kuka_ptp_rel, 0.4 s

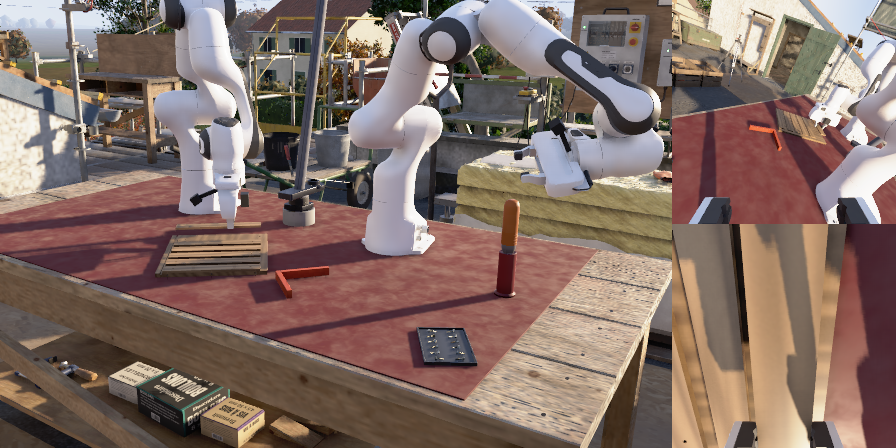R joints 52 11 5 158 -2 10 109, 269 -37 820, -1 1 -100, -78 -63 0, 33. L joints -53 30 -41 107 42 134 -142, 195 749 1057, 48 -87 -12, -78 -48 39, 70. Camera 1625 1196 1341, -80 -52 -28, -55 84 1

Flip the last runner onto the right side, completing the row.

R: GRIP(0.0)
L: PTP_REL {A1 -11.14, A2 12.65, A3 6.20, A4 -8.00, A5 4.49, A6 -0.42, A7 -16.03}
